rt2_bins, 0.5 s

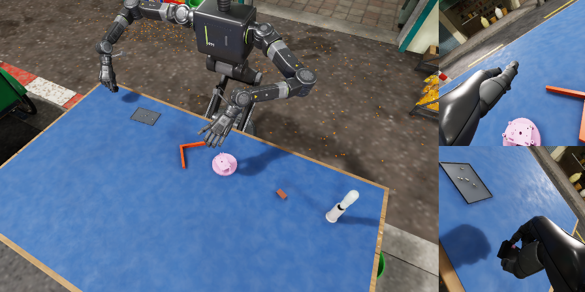R 435 -502 76, 2 -1 -100, 88 48 1, 16, tips 15 25 124, 15 67 125, 7 45 63, -10 43 56, -22 42 51. L 580 219 175, 16 -21 -96, -98 8 -18, 0, tips 64 -96 79, 23 -80 105, 5 -84 111, -13 -79 106, -31 -69 91. Base. Camera 1174 557 1065, -52 -27 -81, -45 89 -1

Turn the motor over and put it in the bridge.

0 128 128 128 128 128 128 253 128 128 128 128 128 128 128 128 128 128 128 128 128 128 128 91 130 112 165 155 101 255 128 128 128 128 128 128 128 128 128 128 128 128 128 128 128 128 128 128
